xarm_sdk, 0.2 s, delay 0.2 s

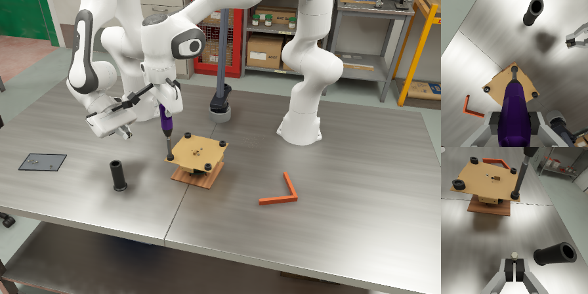R 404 -242 897, 28 78 -56, 96 -16 25, 3. L 446 -69 1055, 0 0 -100, -70 -71 0, 34. Camera 1357 330 1653, -77 -19 -61, -24 97 1
right.set_servo_cartesian([403.8, -242.0, 897.5, 156.1, -51.9, 99.9])
right.set_gripper_position(30)
left.set_servo_cartesian([446.2, -69.2, 1055.2, 180.0, 0.2, -44.6])
left.set_gripper_position(363)

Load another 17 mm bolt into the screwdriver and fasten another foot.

right.set_servo_cartesian([404.0, -204.6, 897.5, 179.0, -67.4, 69.8])
right.set_gripper_position(5)
left.set_servo_cartesian([447.0, -68.8, 1066.8, 180.0, 0.2, -42.8])
left.set_gripper_position(0)
